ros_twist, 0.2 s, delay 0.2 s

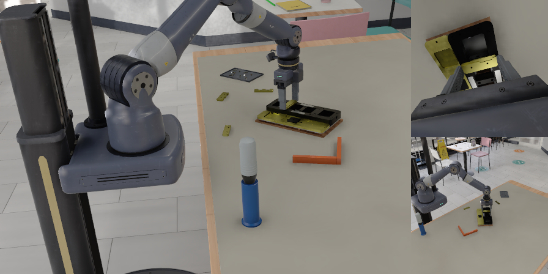R 524 375 50, 0 -1 -100, 65 76 0, 69. Base. Camera 227 -1271 763, 1 90 -44, 100 -5 -8

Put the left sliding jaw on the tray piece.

twist: {linear: {x: -0.001, y: 0.002, z: -0.006}, angular: {x: 0.00, y: 0.00, z: 0.00}}
gripper: {position: 0.060}
cmd_vel: {linear: {x: 0.000, y: 0.000}, angular: {z: 0.00}}
